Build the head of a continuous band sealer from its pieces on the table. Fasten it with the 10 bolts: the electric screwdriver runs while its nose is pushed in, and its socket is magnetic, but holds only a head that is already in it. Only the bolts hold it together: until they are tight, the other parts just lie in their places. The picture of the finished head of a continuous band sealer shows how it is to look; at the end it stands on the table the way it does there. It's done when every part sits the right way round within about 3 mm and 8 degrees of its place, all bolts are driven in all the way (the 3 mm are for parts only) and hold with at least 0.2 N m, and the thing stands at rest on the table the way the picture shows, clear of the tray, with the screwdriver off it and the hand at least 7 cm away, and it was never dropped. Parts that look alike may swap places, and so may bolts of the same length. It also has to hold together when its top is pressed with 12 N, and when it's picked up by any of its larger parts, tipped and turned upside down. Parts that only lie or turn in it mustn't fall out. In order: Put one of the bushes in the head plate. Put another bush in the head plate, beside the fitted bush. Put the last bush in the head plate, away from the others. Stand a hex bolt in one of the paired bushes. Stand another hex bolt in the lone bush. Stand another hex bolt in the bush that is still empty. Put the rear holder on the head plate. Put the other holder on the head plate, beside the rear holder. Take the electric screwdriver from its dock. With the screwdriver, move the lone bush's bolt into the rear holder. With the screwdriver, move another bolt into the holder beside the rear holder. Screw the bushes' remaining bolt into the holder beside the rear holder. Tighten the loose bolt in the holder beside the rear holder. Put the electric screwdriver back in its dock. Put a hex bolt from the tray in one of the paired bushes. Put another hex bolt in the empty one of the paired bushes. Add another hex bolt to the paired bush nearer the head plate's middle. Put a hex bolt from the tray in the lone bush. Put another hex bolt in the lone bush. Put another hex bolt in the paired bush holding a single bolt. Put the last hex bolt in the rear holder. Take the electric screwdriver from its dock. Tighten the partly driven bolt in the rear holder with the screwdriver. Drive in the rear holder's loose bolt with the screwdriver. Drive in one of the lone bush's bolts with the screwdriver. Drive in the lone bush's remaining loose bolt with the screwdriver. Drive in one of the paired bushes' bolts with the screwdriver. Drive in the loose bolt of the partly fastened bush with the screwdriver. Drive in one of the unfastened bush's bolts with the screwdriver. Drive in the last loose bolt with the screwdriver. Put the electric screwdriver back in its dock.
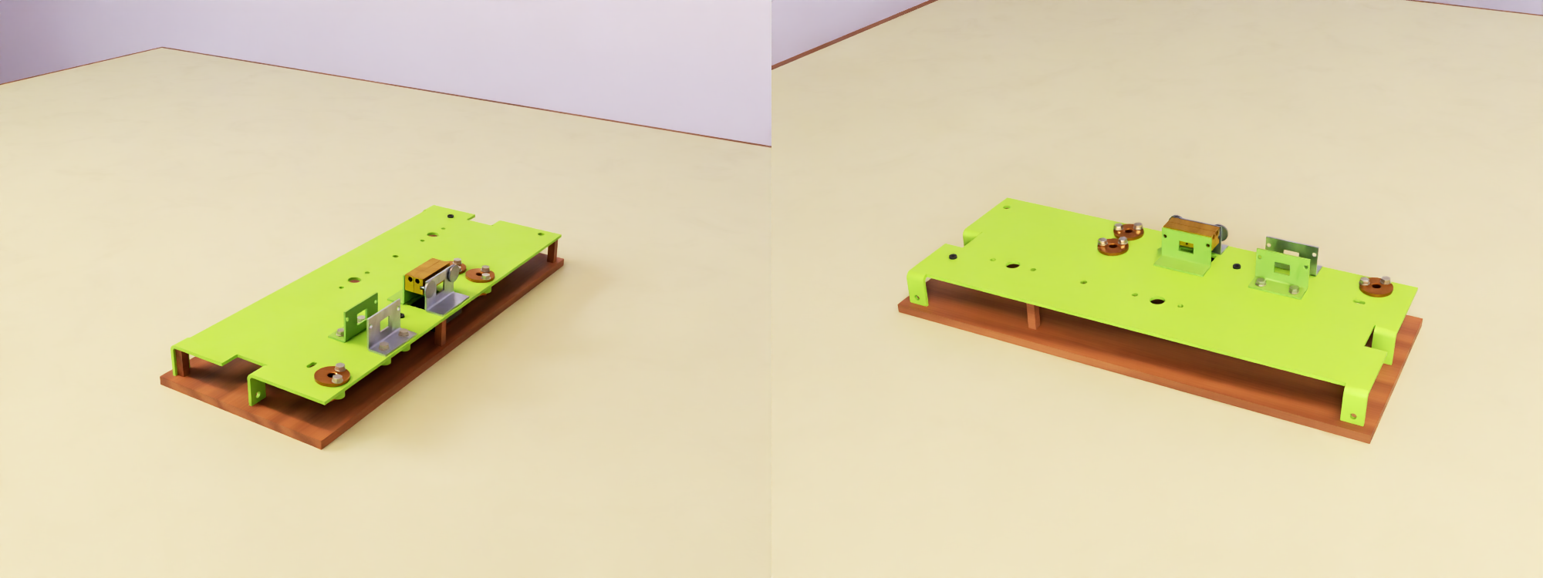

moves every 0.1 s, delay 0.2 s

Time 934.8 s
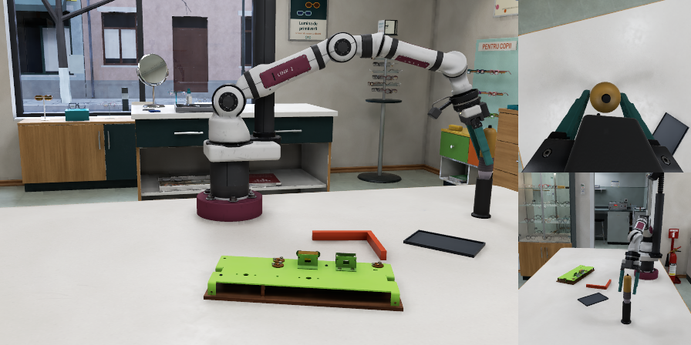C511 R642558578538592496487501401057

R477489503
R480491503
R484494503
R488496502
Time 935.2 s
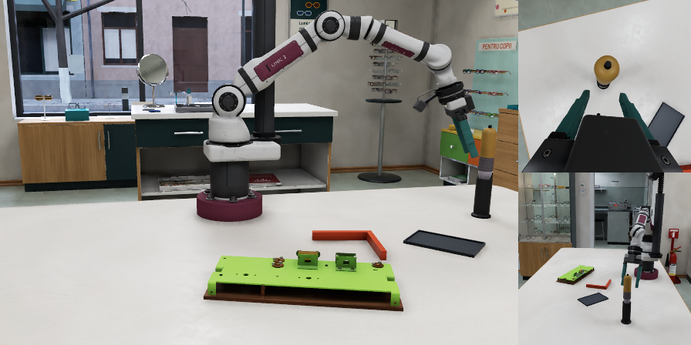C511 R633553579539592496487501401057

R492497502
R494498502
R496498501
hold
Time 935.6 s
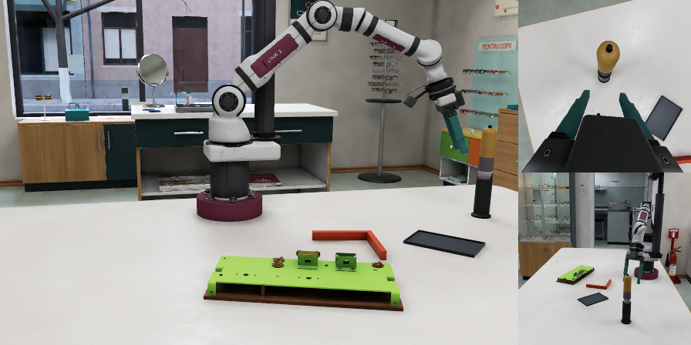C511 R628551580538592496487501401057

hold
hold
hold
hold
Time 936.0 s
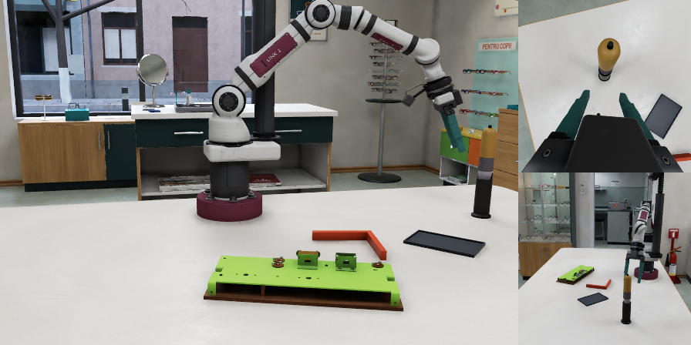C511 R628551580538592496487501401057

hold
hold
hold
hold
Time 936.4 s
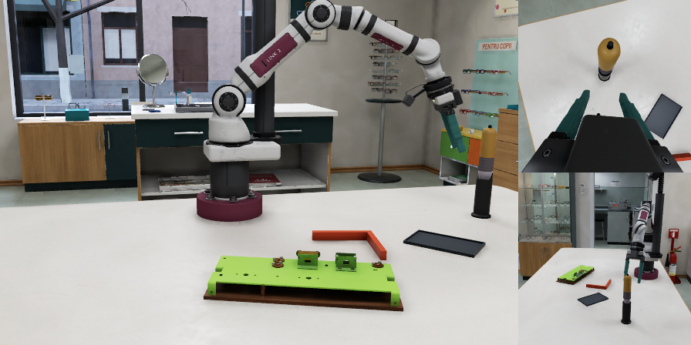C511 R628551580538593496487501401057

hold
hold
hold
hold
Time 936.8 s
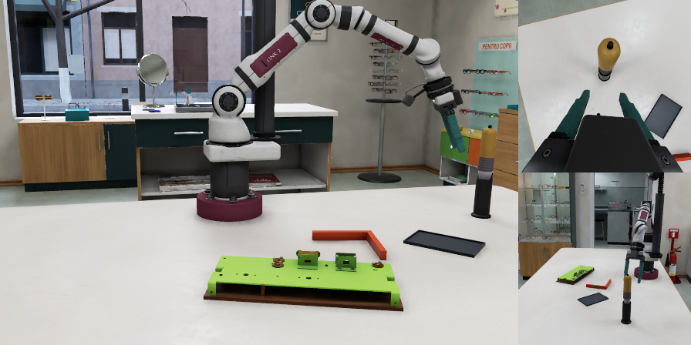C511 R628551580538593496487501401057

done
